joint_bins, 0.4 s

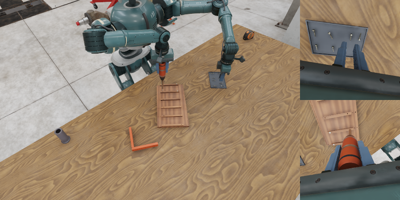R joints 122 26 -109 119 -66 74 -60, 341 -61 198, 0 0 -100, -57 -82 1, 36. L joints 98 45 -116 87 -82 70 79, 511 267 54, 0 -1 -100, 64 -77 0, 17. Torso joints 324. Base. Camera 920 -545 851, -54 36 -76, 62 78 -7

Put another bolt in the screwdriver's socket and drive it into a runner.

128 128 128 128 128 128 128 0 124 126 126 126 124 124 132 39 128 128 128 128
